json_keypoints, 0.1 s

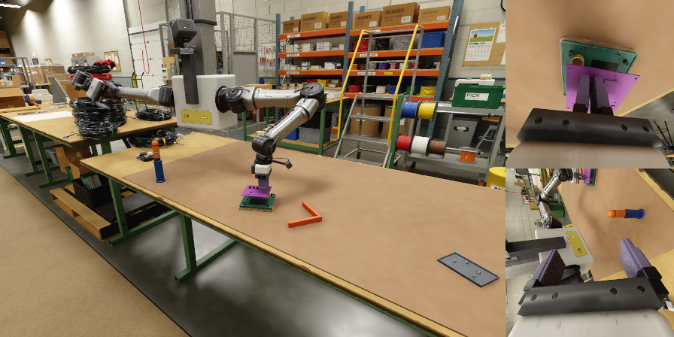R 370 -275 413, -19 86 -47, 43 -36 -83, 92. L 290 505 74, 2 0 -100, 95 30 2, 7. Base. Camera 1212 987 537, -81 -47 -35, -49 87 -2
{"right": {"points": [391.9, -378.4, 469.5, 345.7, -254.6, 459.8, 393.7, -294.9, 366.7]}, "left": {"points": [287.3, 505.2, 193.9, 302.8, 508.8, 74.2, 276.9, 500.7, 73.7]}, "base": [0.0, 0.0, 0.000]}

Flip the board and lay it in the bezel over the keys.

{"right": {"points": [389.6, -380.9, 477.4, 340.9, -258.4, 464.4, 390.0, -300.0, 372.5]}, "left": {"points": [283.5, 507.4, 181.0, 294.5, 510.5, 61.1, 275.3, 504.3, 60.9]}, "base": [0.2, 0.0, 0.000]}
